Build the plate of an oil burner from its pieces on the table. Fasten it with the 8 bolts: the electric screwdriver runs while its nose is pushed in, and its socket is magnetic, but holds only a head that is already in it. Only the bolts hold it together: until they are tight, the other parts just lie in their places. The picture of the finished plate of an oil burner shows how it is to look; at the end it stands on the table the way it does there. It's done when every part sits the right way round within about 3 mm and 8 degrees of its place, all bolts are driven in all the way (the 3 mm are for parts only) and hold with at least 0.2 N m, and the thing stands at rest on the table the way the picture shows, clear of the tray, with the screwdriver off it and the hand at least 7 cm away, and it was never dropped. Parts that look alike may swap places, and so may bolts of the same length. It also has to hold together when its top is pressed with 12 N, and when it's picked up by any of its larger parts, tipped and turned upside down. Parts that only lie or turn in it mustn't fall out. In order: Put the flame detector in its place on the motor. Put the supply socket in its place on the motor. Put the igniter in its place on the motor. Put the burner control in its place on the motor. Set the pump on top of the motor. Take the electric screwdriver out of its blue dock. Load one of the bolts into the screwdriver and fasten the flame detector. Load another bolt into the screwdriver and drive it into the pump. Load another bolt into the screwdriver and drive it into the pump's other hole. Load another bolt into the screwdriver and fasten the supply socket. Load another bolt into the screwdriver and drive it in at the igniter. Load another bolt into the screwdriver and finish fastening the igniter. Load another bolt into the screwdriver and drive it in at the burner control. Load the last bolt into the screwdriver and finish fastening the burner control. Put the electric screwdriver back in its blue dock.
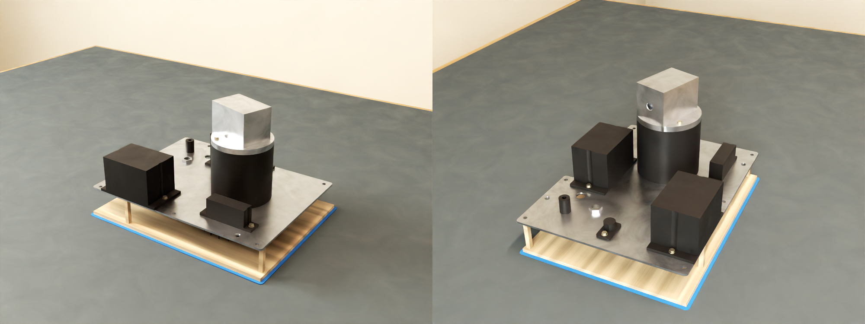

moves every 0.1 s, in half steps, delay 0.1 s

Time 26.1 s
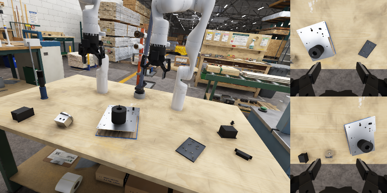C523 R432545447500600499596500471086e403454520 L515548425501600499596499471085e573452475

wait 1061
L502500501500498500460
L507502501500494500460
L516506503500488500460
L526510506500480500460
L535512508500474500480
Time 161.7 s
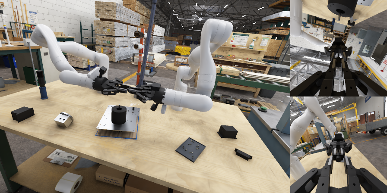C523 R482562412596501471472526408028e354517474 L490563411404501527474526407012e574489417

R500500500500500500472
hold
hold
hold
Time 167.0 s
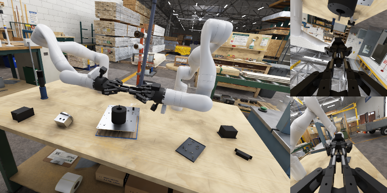C523 R482562412596501471472526408013e354516474 L490563411404501527474526407023e575489417

R499510514499500514500 L538502487498500496500
R498516522500500523500 L549502483498500490500
R499520527500500528500 L555500483495500481500
R498522532499498533500 L551502485491500472500
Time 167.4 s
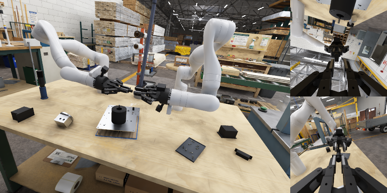C523 R482565416595513471469521407013e357505478 L499563408404506527476526407023e579486420

R498524534500496536500 L541502487489500466500
R498524534500496536500 L538504487489500463500
R496526533500496536500 L533502491489502463500
R498526534500496536500 L532502492489502463500
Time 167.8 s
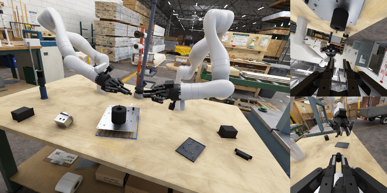C523 R481570423589536473467513407013e367487485 L509564405409532525482525405023e576474432

R497524536501494537500 L530502491487500462500
R497524536501494537500 L529502490487500462500
R496524533501494537500 L532502490489500463500
R498524534501492537500 L533502491490500461500
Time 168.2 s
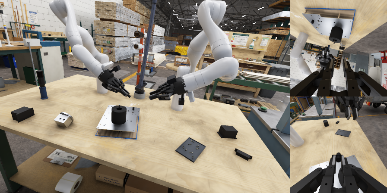C523 R481576430578558476468504405013e385472493 L516564403421557521488520403023e571465445

R495524535502492535500 L533502491490500461500
R495522535502492535500 L530502491487502462500
R495522535502492535500 L532504490487502462500
R496522533504492534500 L532502490489500463500
